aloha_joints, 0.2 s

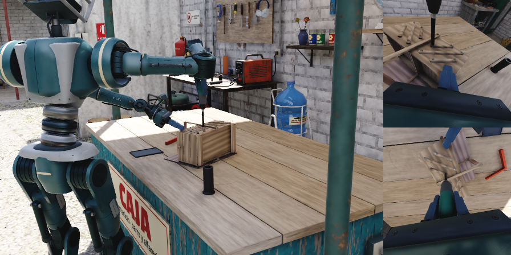R joints 78 65 -68 97 -103 97 -116, 488 -395 321, 14 -10 -99, 58 82 0, 32. L joints 65 -12 -101 61 -92 12 -19, 421 -312 169, 12 -87 -47, -99 -13 -1, 0. Torso joints 474. Base. Camera -1197 -972 599, 91 34 -24, 35 -94 -3
[1.129, -0.210, -1.769, 1.059, -1.608, 0.212, -0.337, 0.00, 1.359, 1.141, -1.182, 1.686, -1.798, 1.698, -2.031, 0.29, 0.474, 0.000, 0.000, 0.000]

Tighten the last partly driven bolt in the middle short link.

[1.127, -0.212, -1.767, 1.054, -1.603, 0.216, -0.344, 0.00, 1.368, 1.135, -1.179, 1.676, -1.790, 1.714, -2.034, 0.00, 0.474, 0.000, 0.000, 0.000]
